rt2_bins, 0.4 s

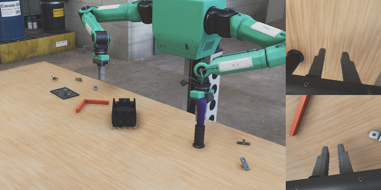R 406 -280 859, 14 14 -98, -26 -95 -17, 17. L 389 346 824, 12 11 -99, -99 6 -12, 30. Camera 1588 1117 1479, -68 -63 -37, -68 73 1

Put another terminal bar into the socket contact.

0 118 84 122 127 141 73 216 123 190 126 115 141 184 185
